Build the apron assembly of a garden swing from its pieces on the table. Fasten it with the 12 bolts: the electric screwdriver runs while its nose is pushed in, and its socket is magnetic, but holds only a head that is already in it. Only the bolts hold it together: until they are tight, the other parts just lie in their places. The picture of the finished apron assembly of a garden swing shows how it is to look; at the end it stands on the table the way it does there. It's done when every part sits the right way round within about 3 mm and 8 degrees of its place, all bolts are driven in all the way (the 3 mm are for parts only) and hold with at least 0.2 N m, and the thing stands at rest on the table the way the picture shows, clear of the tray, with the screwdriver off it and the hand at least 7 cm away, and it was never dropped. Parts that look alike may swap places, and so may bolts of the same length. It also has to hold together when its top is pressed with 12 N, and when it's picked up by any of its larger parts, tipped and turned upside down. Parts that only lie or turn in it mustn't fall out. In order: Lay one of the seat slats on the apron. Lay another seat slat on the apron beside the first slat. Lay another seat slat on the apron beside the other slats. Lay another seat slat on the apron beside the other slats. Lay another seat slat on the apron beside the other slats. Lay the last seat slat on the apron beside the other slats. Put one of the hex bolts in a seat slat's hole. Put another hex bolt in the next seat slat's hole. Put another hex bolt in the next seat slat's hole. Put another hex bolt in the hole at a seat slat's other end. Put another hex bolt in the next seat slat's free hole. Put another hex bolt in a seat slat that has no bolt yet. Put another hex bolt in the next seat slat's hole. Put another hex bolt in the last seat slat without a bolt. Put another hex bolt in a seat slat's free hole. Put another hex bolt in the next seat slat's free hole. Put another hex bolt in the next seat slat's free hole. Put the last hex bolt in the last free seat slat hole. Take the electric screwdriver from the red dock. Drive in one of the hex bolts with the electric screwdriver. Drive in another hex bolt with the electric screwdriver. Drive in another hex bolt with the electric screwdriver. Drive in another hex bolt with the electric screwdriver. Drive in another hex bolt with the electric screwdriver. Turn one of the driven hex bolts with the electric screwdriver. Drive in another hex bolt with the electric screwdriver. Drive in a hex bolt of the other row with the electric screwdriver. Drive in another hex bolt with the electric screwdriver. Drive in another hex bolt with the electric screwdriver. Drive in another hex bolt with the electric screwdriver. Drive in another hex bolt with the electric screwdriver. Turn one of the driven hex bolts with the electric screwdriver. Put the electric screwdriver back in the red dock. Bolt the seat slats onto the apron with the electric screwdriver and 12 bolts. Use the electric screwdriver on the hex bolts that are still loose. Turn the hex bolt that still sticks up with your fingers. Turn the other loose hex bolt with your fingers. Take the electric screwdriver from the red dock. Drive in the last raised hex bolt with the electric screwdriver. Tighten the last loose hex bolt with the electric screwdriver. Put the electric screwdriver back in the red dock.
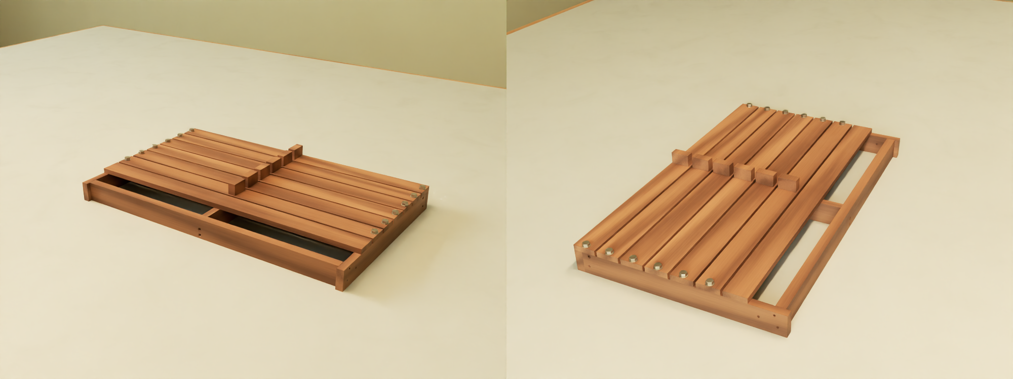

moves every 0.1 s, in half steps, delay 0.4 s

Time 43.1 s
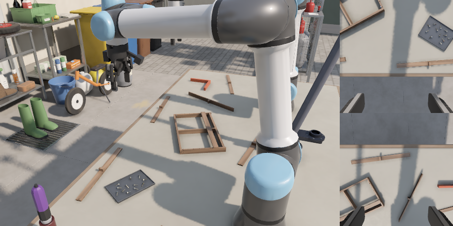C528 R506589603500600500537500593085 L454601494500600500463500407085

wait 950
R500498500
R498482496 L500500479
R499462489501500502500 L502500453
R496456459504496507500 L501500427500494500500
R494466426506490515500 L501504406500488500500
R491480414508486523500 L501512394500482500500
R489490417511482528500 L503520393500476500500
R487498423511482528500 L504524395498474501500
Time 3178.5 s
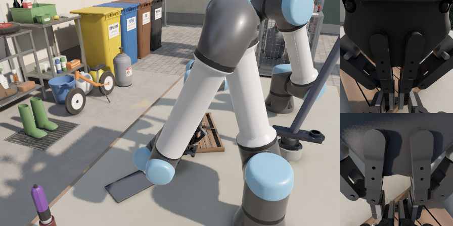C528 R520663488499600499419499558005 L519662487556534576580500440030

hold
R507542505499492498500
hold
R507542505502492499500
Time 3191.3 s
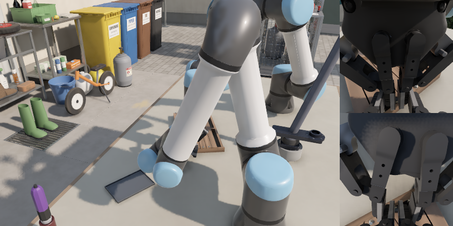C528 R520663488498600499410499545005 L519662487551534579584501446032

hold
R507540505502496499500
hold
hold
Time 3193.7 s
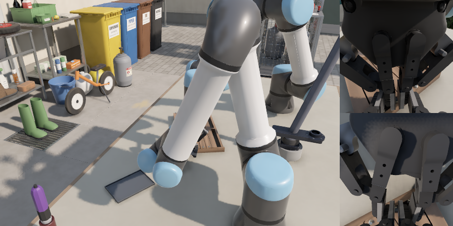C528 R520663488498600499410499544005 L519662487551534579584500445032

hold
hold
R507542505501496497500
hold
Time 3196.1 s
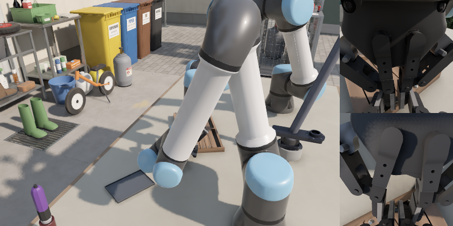C528 R520663488499600499410499543005 L519662487551534579584500446032

hold
R507542505502496499500
hold
hold
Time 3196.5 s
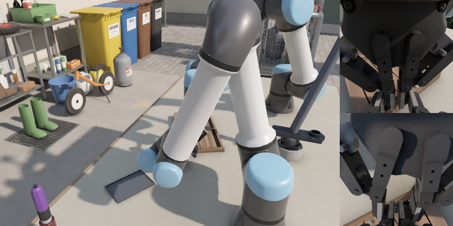C528 R520663488499600499410499543005 L519662487551534579584500446032

hold
hold
hold
hold
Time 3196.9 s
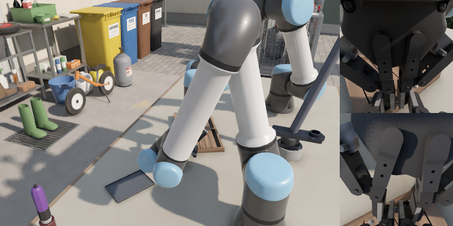C528 R520663488499600499410499543005 L519662487551534579584500446032

hold
hold
hold
hold
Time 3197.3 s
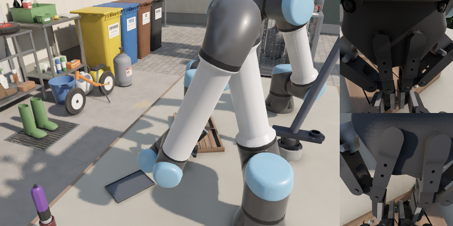C528 R520663488498600499410499543005 L519662487551534579584500446032

hold
hold
hold
hold
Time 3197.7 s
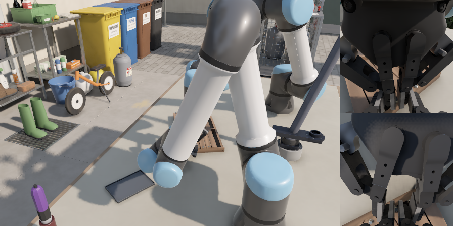C528 R520663488498600499410499543005 L519662487551534579584501446032

R507542505501496497500
hold
hold
hold
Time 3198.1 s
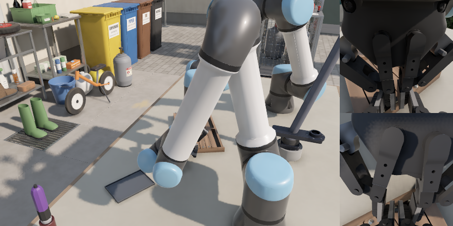C528 R520663488498600499410499543005 L519662487551534579584501446032

hold
hold
hold
hold
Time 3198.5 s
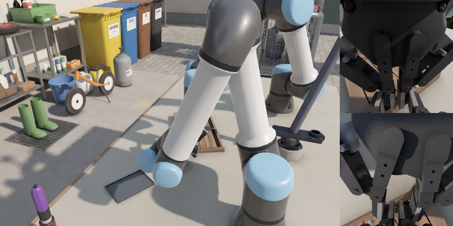C528 R520663488499600499410499543005 L519662487551534579584500446032

R507542505502494499500
hold
hold
hold
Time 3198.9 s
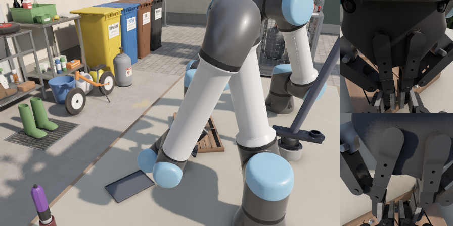C528 R520663488499600499410499543005 L519662487551534579584500446032

hold
hold
hold
hold
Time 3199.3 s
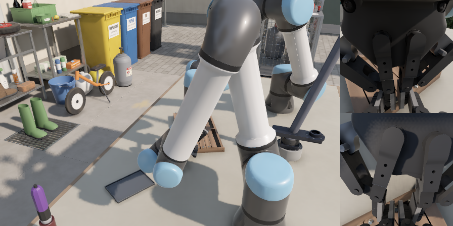C528 R520663488498600499409499542005 L519662487551534579584501446032

hold
R507540505
hold
hold
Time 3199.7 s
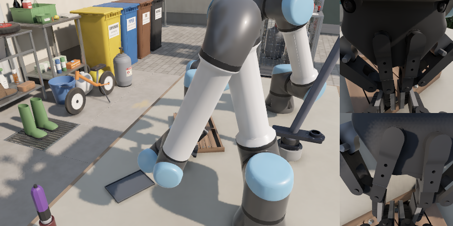C528 R520663488498600499409499542005 L519662487551534579584501446032

R507542505
hold
hold
hold
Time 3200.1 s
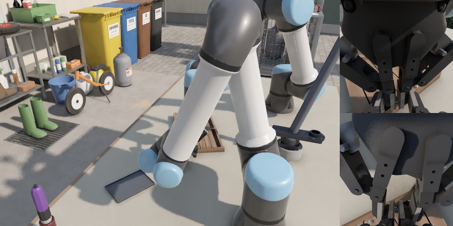C528 R520663488498600499409499542005 L519662487551534579584501446032

hold
hold
hold
hold
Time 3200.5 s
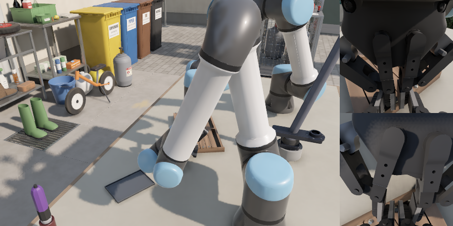C528 R520663488498600499409499542005 L519662487551534579584501446032

hold
hold
hold
hold
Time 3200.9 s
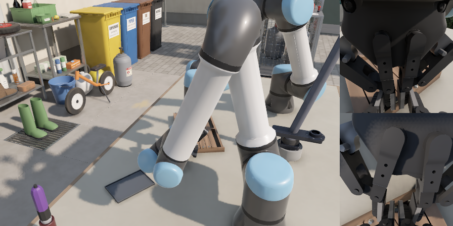C528 R520663488498600499409499542005 L519662487551534579584501446032

hold
hold
hold
hold
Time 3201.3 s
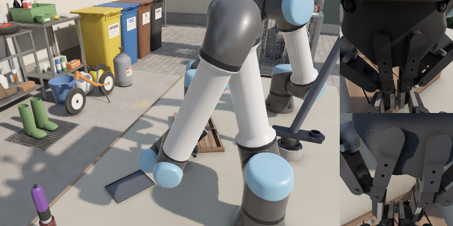C528 R520663488498600499409499542005 L519662487551534579584500446032

hold
hold
hold
hold
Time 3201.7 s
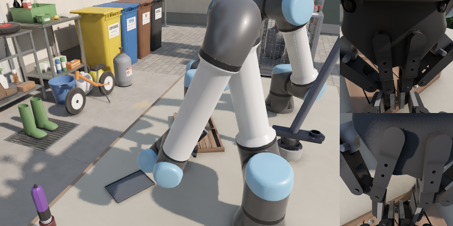C528 R520663488498600499409499542005 L519662487551534579584500446032

hold
hold
hold
hold
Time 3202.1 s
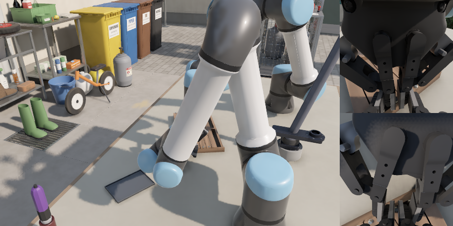C528 R520663488498600499409499542005 L519662487551534579584500446032

hold
hold
hold
hold
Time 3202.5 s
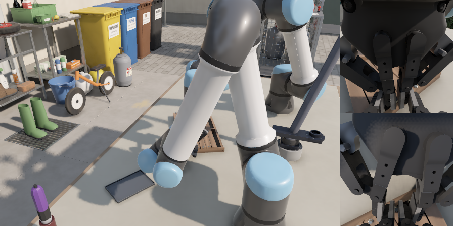C528 R520663488498600499409499542005 L519662487551534579584500446032

hold
hold
hold
hold
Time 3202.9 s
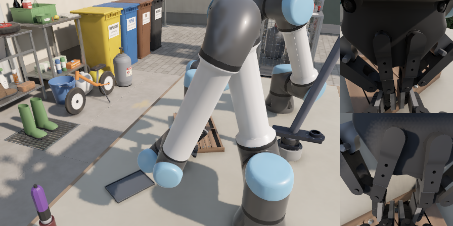C528 R520663488498600499409499542005 L519662487551534579584500446032

hold
hold
hold
hold
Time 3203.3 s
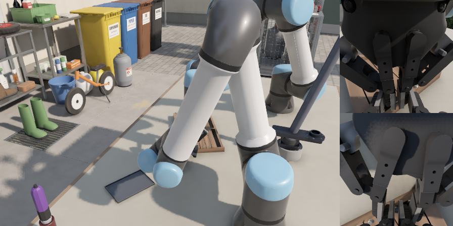C528 R520663488498600499409499542005 L519662487551534579584500446032

hold
hold
hold
hold
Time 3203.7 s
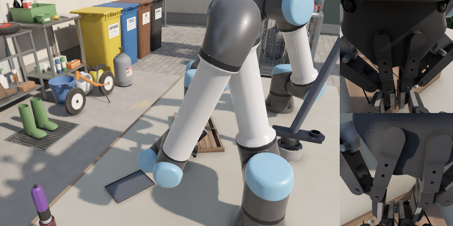C528 R520663488498600499409499542005 L519662487551534579584500446032

hold
hold
hold
hold
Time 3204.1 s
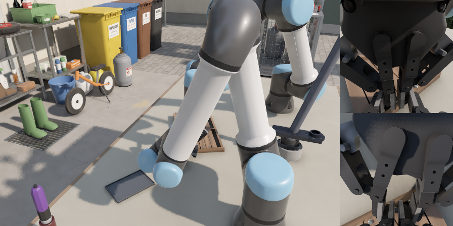C528 R520663488498600499409499542005 L519662487551534579584500446032

hold
hold
hold
hold
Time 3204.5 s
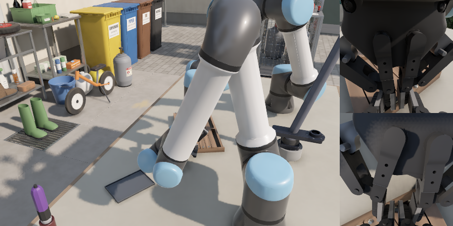C528 R520663488498600499409499542005 L519662487551534579584500446032

hold
hold
hold
hold
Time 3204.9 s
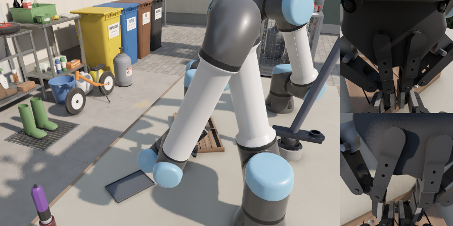C528 R520663488498600499409499542005 L519662487551534579584500446032

hold
L497500499500502500522
hold
hold
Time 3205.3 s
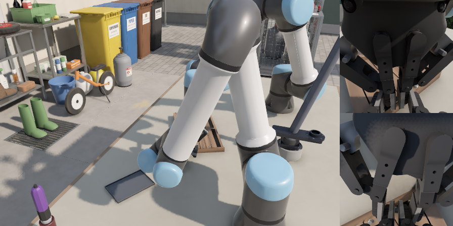C528 R520663488498600499409499542005 L519662487551534579584500446032

hold
hold
hold
L500500500
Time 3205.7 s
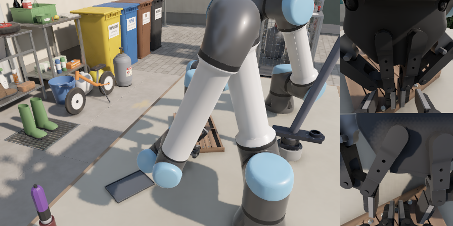C528 R520663488498600499409499541005 L519662486551534579584500445054

L494500494500500500500
L491498487
L488498482
L486498478
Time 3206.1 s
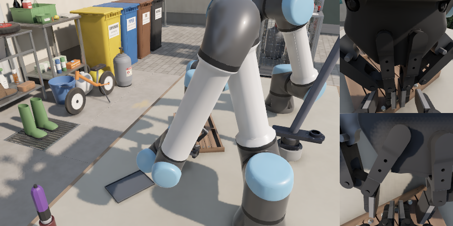C528 R520663488498600499409499541005 L519662486552534579584500445054

L488498479
L490498482
hold
L499500498
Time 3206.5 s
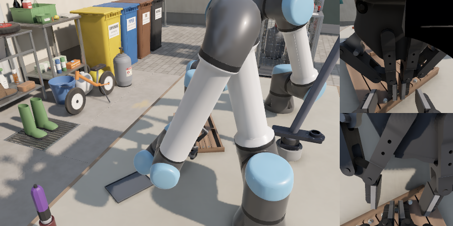C528 R520663488498600499409499541005 L516661483551534579584500445054

hold
hold
hold
hold
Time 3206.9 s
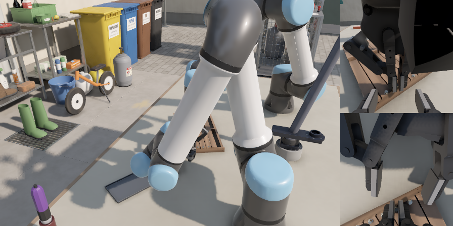C528 R520663488498600499409499541005 L515661480551534579584500445054

hold
hold
hold
hold
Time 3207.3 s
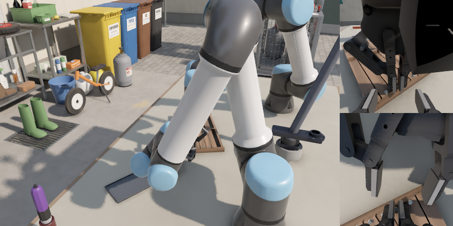C528 R520663488498600499409499541005 L515661480552534579584500445054

hold
hold
hold
R507540505501496497500
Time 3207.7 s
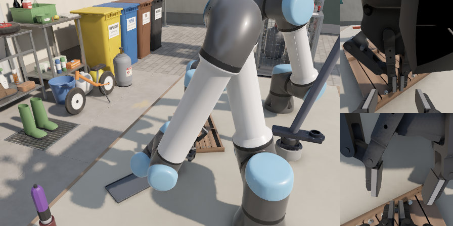C528 R520663488498600499409499541005 L515661480552534579584500445054

R507538505501494497500
R507538505501492497500
R507538505501490497500
R506540506501490497500
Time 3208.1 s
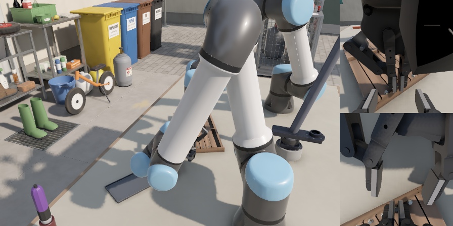C528 R520663488498600499408499540005 L515661480552534579584500445054

R506540506501492497500
R506540506501492497500
R506538506501490497500
hold
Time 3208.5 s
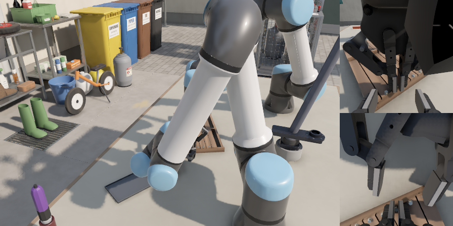C528 R520663488499600499407499536005 L515661480552534579584500445054

hold
hold
hold
hold
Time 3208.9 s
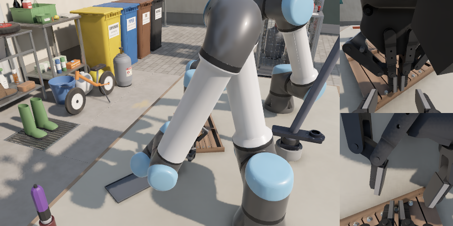C528 R520663488499600499405499532005 L515661480552534579584500445054

hold
hold
hold
hold
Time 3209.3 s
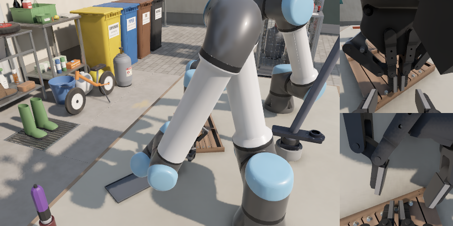C528 R520663488499600499405499531005 L515661480552534579584500445054

hold
hold
hold
hold
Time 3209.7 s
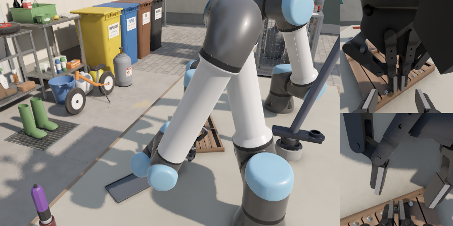C528 R520663488499600499405499531005 L515661480552534579584500445054

hold
hold
hold
hold
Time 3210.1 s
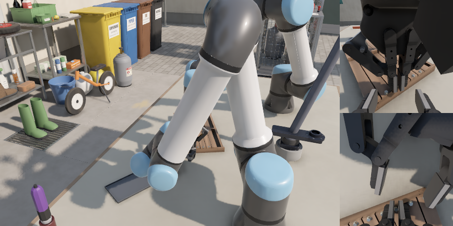C528 R520663488499600499405499531005 L515661480552534579584500445054

hold
hold
hold
hold
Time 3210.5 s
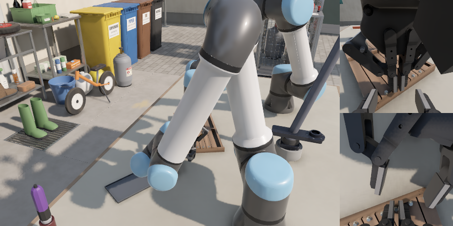C528 R520663488499600499405499531005 L515661480552534579584500445054

hold
hold
hold
hold
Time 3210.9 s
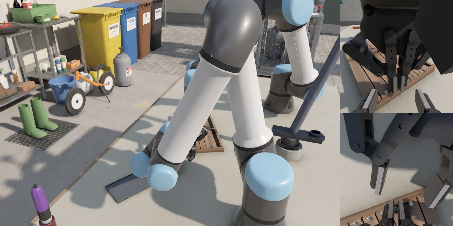C528 R520663488499600499405499531005 L515661480552534579584500445054

hold
hold
hold
hold
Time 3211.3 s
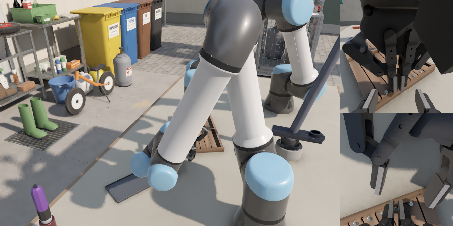C528 R520663488499600499405499531005 L515661480552534579584500445054

hold
hold
hold
hold
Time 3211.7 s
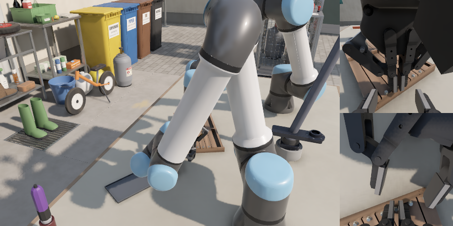C528 R520663488499600499405499531005 L515661480552534579584500445054

hold
hold
hold
hold
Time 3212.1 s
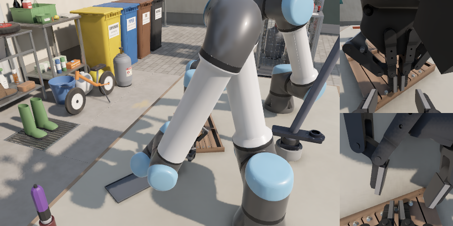C528 R520663488499600499405499531005 L515661480552534579584500445054

hold
hold
hold
hold
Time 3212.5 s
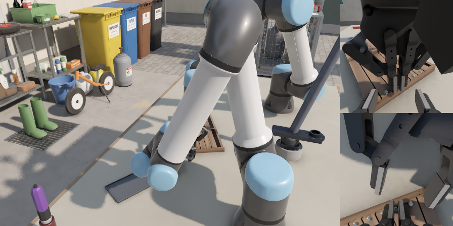C528 R520663488499600499405499531005 L515661480552534579584500445054

hold
hold
hold
hold
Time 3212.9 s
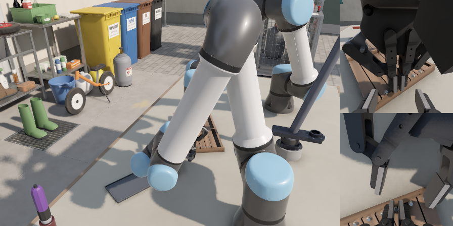C528 R520663488499600499405499531005 L515661480552534579584500445054

hold
hold
hold
hold
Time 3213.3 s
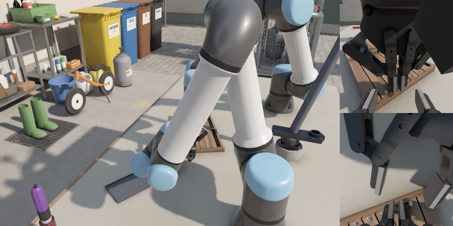C528 R520663488499600499405499531005 L515661480552534579584500445054

hold
hold
hold
hold
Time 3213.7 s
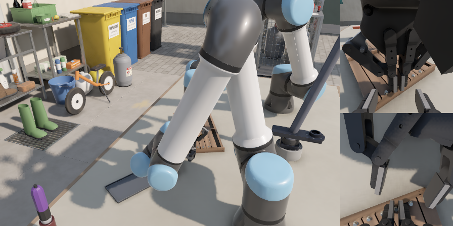C528 R520663488499600499405499531005 L515661480552534579584500445054

hold
hold
hold
hold
